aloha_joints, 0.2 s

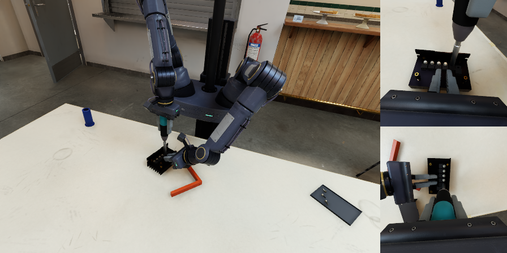R joints -30 38 -11 112 -20 38 48, 405 -74 915, 2 1 -100, -18 -98 -1, 33. L joints 4 72 7 88 39 45 41, 438 -42 795, -25 -79 -56, -95 30 0, 11. Torso joints 542. Base. Camera 1037 223 1420, -78 -24 -57, -33 94 6
[0.071, 1.250, 0.118, 1.532, 0.681, 0.785, 0.707, 0.10, -0.524, 0.661, -0.185, 1.956, -0.353, 0.667, 0.846, 0.30, 0.542, 0.000, 0.000, 0.000]

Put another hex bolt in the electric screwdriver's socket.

[0.068, 1.254, 0.113, 1.532, 0.678, 0.774, 0.707, 0.10, -0.533, 0.663, -0.191, 1.954, -0.359, 0.674, 0.854, 0.00, 0.541, 0.000, 0.000, 0.000]
